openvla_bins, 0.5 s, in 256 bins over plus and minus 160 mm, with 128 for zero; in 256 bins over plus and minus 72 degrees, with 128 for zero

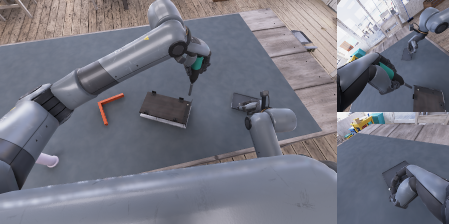R 324 -28 704, -56 -7 83, 81 -25 53, 0, tips 17 39 107, 24 50 109, 6 44 67, -13 42 59. L 94 -148 554, 0 47 88, -92 34 -18, 25, tips 17 -26 123, 25 -68 125, 6 -68 124, -14 -61 121. Base. Camera 690, 0 -46 -89

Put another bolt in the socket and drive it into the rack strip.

60 155 105 139 75 114 0 128 128 128 128 128 128 128 128 128 128 128 128 146 164 104 128 116 105 28 128 128 128 128 128 128 128 128 128 128 128 128 128 128 128
